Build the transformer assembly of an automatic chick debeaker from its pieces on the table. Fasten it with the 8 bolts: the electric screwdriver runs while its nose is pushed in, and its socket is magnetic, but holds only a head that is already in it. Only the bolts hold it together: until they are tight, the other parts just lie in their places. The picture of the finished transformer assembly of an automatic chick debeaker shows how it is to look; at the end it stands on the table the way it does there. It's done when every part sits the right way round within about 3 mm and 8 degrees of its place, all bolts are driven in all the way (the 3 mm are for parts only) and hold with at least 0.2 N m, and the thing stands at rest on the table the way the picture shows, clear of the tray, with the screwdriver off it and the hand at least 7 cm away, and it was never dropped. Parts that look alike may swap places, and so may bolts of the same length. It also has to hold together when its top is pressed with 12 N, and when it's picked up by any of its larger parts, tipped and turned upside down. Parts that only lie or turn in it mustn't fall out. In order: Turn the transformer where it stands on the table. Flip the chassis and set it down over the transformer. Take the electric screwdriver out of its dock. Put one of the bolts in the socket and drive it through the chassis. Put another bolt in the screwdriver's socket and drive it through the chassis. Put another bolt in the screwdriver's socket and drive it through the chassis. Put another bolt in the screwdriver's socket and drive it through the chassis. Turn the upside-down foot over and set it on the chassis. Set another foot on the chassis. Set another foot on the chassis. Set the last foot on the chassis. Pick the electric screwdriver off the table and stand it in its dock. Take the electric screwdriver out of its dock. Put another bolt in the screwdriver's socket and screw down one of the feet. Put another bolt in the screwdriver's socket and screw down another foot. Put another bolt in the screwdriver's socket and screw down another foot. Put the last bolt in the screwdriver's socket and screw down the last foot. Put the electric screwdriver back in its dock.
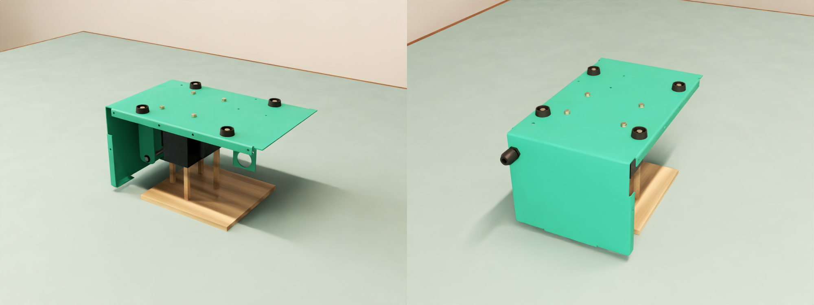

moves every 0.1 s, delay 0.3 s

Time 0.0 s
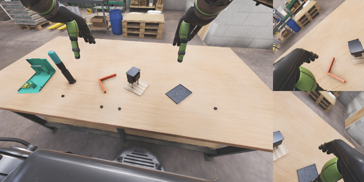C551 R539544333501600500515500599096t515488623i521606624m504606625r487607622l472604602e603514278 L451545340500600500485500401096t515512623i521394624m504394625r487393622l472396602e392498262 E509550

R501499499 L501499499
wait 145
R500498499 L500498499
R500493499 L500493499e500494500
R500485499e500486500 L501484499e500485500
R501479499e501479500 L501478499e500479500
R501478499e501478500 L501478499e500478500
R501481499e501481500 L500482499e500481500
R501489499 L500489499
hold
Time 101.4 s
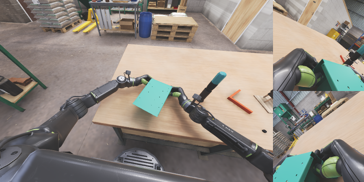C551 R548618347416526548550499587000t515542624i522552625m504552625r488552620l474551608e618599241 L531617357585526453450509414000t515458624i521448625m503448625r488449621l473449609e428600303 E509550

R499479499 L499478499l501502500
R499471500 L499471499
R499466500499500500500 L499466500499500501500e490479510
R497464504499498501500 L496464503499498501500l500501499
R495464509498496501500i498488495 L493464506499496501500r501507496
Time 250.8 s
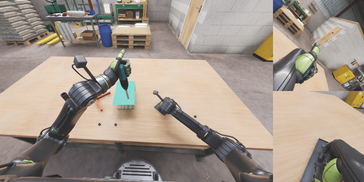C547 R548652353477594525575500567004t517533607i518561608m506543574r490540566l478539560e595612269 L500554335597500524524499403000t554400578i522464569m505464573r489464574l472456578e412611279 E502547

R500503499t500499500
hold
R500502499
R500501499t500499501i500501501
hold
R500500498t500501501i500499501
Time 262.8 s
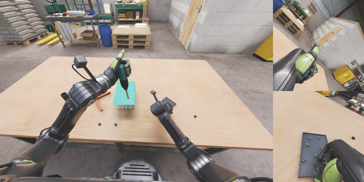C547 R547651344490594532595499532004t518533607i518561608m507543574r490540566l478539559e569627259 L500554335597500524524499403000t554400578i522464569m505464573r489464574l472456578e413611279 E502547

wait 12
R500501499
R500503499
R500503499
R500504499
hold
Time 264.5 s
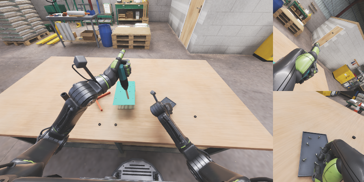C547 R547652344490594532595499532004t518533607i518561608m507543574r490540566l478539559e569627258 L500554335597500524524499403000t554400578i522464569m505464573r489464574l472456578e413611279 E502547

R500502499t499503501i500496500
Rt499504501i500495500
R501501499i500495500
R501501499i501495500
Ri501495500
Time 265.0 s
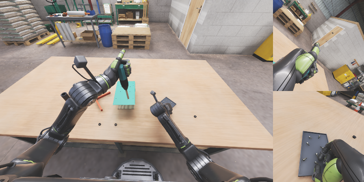C547 R547653344490594532595500532001t518535606i518559608m507543574r490540566l478539559e568628258 L501554335597500524524499403000t554400578i522464569m505464573r489464574l472456578e413611280 E502547

Rt500502500i501495500
hold
Rt500504500
Rt500500499i500499499
Rt500502498i500497497m500500499r500500499l501501499
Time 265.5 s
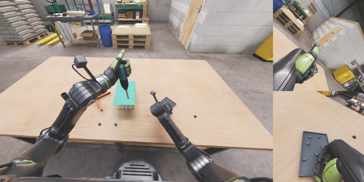C547 R547653344490594532595499532000t518538606i519552608m507543574r490540566l478539559e568628258 L501554335597500524524499403000t554400578i522464569m505464573r489464574l472456578e413611279 E502547

Rt500503498i501495497m500500497r500500497l501501497
hold
Rm500500497r500500497l500500497
Rm500500497r500500497l500500498
Rm500500497l500500498
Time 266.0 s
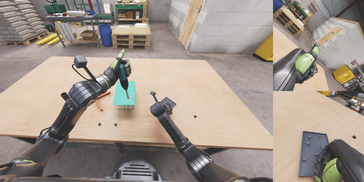C547 R547653344490594532595499532000t518539606i520551608m507544572r490540564l479540557e568628258 L500554335597500524524499403000t554400578i522464569m505464573r489464574l472456578e413611279 E502547

Rm500500497r500500497l500501498
Rm500500497l500501498
Rm500500497r500501497l500501498e444512474
Rm500500497l500501498
Rt500502499i500498498m500501499r500501499l500501499
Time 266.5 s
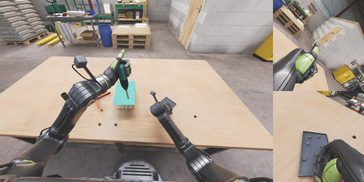C547 R547653344490594532595499531000t518539606i520551608m507544567r490540560l479540554e568628258 L501554335597500524524499403000t554400578i522464569m505464573r489464574l472456578e413611279 E502547

R501499499501501499500m500501501l500500501e507499502
R501498500m500500502r500501501
R501495500e509499505
R500491499r500500501l501499501
R500488499m500500501r500500501
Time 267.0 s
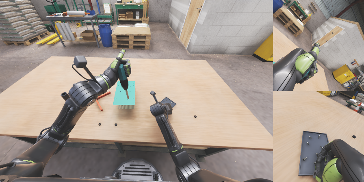C547 R547653344490594532595499531000t518539606i520551608m507544565r490541558l478541552e556630252 L501554335597499524524499403000t554400578i522464569m505464573r489464574l472456578e413611279 E502547

R500487499
R501488499
R501490500
R500493499
R500495499
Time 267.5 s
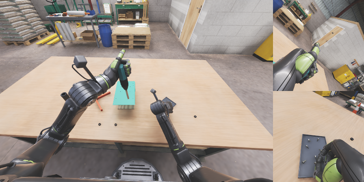C547 R547648344490594533595499531000t518539606i520551608m507544567r490542559l479540554e557630254 L501554335597500524524499403000t554400578i522464569m505464573r489464574l472456578e413611279 E502547

hold
hold
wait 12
R500499499500499500500
R500497499500497500500
R499495499501495501500
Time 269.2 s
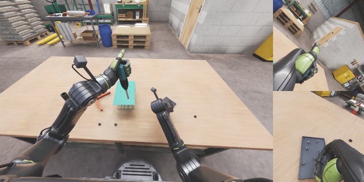C547 R547645344490594533595499531000t518539606i520551608m507544567r490542559l479540554e557629255 L501554335597500524524499403000t554400578i522464569m505464573r489464574l472456578e413611279 E502547

R499493500502491501500t501502499i500498499e513500498
R498491500502487501500e525498500
R497489500502484502500e535495503
R496487500503482502500
R496487500503482503500t500502499e526496498
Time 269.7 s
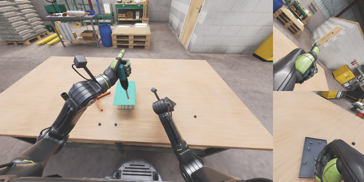C547 R546644344486593533591499541000t518539606i520551608m507544567r490542559l479540554e560630255 L501554335597500524524499403000t554400578i522464569m505464573r489464574l472456578e413611279 E502547

R496487500503482503500
R496486501504482504500
R496486500504483505500
R496486500505483507500
R496487501505483508500
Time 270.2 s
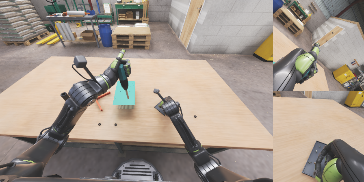C547 R543637345471591530573500569000t518539606i520551608m507544567r490542559l479540554e575627254 L500554335597500524524499403000t554400578i522464569m505464573r489464574l472456578e413611279 E502547

R496487501505484508500
R496487501505485508500
R496488501505485510500
R495488501505486511500i500497499
R495487501505487512500
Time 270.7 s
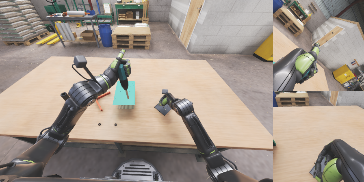C547 R540630346451583526548501588000t518539606i520551608m507544567r490542559l479540554e585625252 L500554335597500524524500403000t554400578i522464569m505464573r489464574l472456578e412611279 E502547

R495488500504487513500
R495489500504488514500
R495489501504489515500
R495490501503490516500
R495490501502490516500
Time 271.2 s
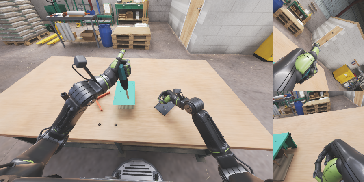C547 R536623346429568516523501597000t518538606i519551608m507544567r490542559l479540554e594621250 L500554335597500524524499403000t554400578i522464569m505464573r489464574l472456578e412611279 E502547

R495490501501491516500
R494490501501492517500 L501497499
R494490500501493518500 L505495500500501501500
R495491500501494518500 L511492502
R495493500500495518500 L520486505500502502500l500501498
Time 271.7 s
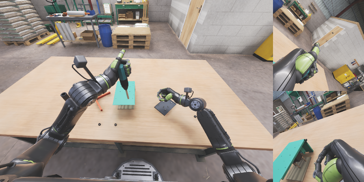C547 R533618347410544504505501600000t518539606i519551608m507544567r490542559l479540554e598618250 L500554335597500524524499403000t554400578i522464569m505464573r489464574l472456578e412611279 E502547

R495495500499496518500 L527481507499504502500e522485529
R495496499499498519500 L533478509499505502500
R495496499499498519500 L537475510499504503500e531477533
R495496499499498518500 L539473510500504503500
R496495500499498518500 L539472510500505503500e529469530
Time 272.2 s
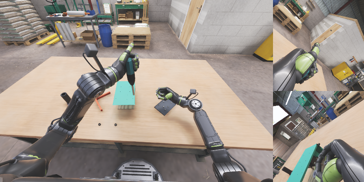C547 R530613347401511495495501600000t518539606i519551608m507544567r490542559l479540554e590623251 L511548338598501519519499402000t554400578i522464569m505465572r489464574l472457578e420607288 E502547

R496496500499498519500 L539474510499505502500e516459530
R495495500499498518500 L537474510499505502500i500498494e507451528
R495495499499499516500e487504502 L531477509500504502500e504452522
R495496499499499513500 L524480507500503502500e507464515
R496497499499499509500e498500502 L516486504
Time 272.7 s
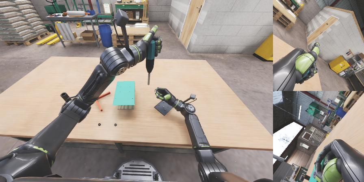C547 R528610347403476492492501600000t518539606i519551608m507544567r490542559l479540554e577627251 L533535344599505510510499401000t554400578i522464569m505465572r489464574l472457578e435591305 E502547

R498497499500499505500 L510490501500501501500
R499498499500500502500 L504495500
L500498499500500501500
hold
hold
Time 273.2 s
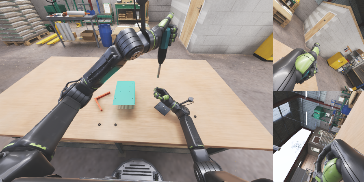C547 R527608347410458491490500599000t518539606i519551608m507544567r490542559l479540554e573628252 L543528347600506505505499400000t554400578i522464569m505465572r489465574l472457578e440575312 E502547

hold
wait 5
Rt499502499
hold
hold
Rt500502499
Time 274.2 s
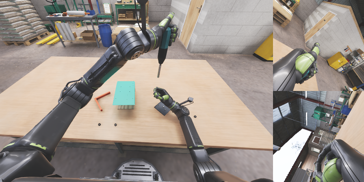C547 R527608347410458491490500600000t518539606i519551608m507544567r490542559l479540554e572628252 L543528347600506505505498400000t554400578i522464569m505465572r489465574l472457578e441575312 E502547

hold
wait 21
Rt501502499i501497498
hold
hold
Ri500498498
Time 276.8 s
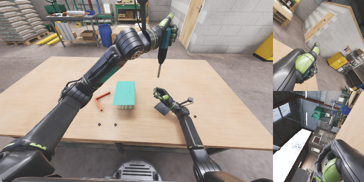C547 R527608347410458491490500600000t517539606i519551608m507544567r490542559l479540554e572628252 L543528347600506505505498400000t554400578i522464569m505465572r489465574l472457578e441575312 E502547

hold
hold
L499499499
R500499499499499500500 L499503499500501501500
L500509499
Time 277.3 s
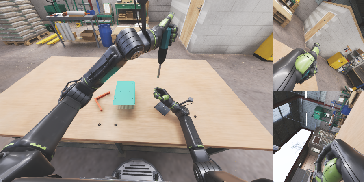C547 R527608347410458491490500600000t518539606i519551608m507544567r490542559l479540554e572628252 L543528347600506505505498400000t554400578i522464569m505465572r489465574l472457578e441575312 E502547

R499499499499499501500 L500516499499501502500
R499500499499499501500 L501522498499502502500e493512495
L501528498500503502500
R499499499500499500500 L501529498500503502500
L500528498499503502500e492515494
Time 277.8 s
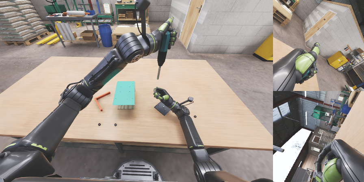C547 R527608347410458491489502599000t518539606i519551608m507544567r490542559l479540554e573628252 L544532347600507504504498400000t554400578i522464569m505465572r489465574l472457578e440578311 E502547

L500522498
L500516499500501502500
Rt500502499 L500510499e496504498
L499506499
hold
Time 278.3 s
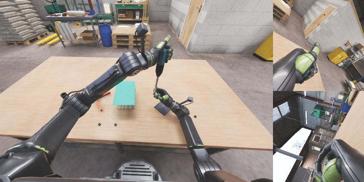C547 R527608347410457490488502599000t518539606i519551608m507544567r490542559l479540554e573628252 L545547347600509499500497400000t554400578i522464569m505465572r489465574l472457578e437587307 E502547

hold
L499498499
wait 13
L499499498
L500501498
L500502499
L500502499
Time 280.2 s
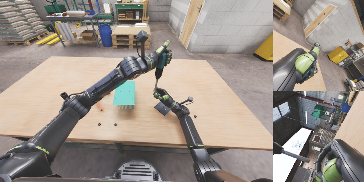C547 R527608347410457490488502599000t518539606i519551608m507544567r490542559l479540554e573628252 L545551347599510499499497400000t554400578i522464569m505465572r489465574l472457578e436588306 E502547

R499498499 L500501499
hold
hold
hold
hold
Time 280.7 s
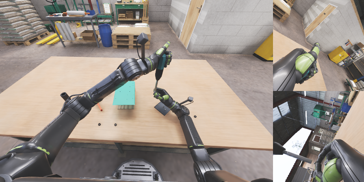C547 R527608347410457490488502599000t518539606i519551608m507544567r490542559l479540554e573628252 L545553347599510499499497400000t554400578i522464569m505465572r489465574l472457578e436590305 E502547

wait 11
L499499498
L498501498
L498502499
L498501499
L499501499
Le498499500
hold
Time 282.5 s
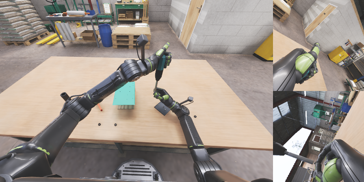C547 R527608347410457490488502599000t518539606i519551608m507544567r490542559l479540554e573628252 L545554347599510499499497400000t554400578i522464569m505465572r489465574l472457578e436590305 E502547

L499499499
L500500499
R500499499500500498500
R500498499500500494500 L501499498t502501501
R501498499501500491500 L500499498
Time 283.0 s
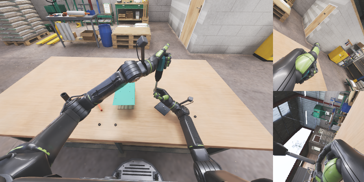C547 R527608347410457490488502599000t518539606i519551608m507544567r490542559l479540554e573628252 L545555347599510499499497400000t554400578i522464569m505465572r489465574l472457578e436591305 E502547

R501498499502500489500 L499500499t505502501
R500498499502500488500
R500498499501500489500 L498499498t505502501
R501498499501500491500
L498498499500500500500
